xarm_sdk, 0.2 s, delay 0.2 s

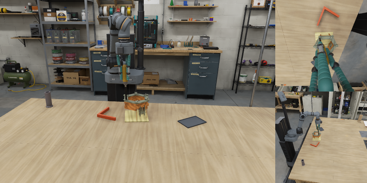R 523 130 274, 3 2 -100, -66 -75 -3, 30. Base. Camera 1675 315 595, -94 -9 -33, -10 100 0
arm.set_servo_cartesian([523.0, 130.0, 274.1, -178.2, -0.7, -41.0])
arm.set_gripper_position(199)
base.move(0.0, 0.0, 0.0)

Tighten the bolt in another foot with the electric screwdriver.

arm.set_servo_cartesian([507.5, 98.9, 269.2, -164.8, 2.1, -40.9])
arm.set_gripper_position(132)
base.move(0.0, 0.1, 0.0)
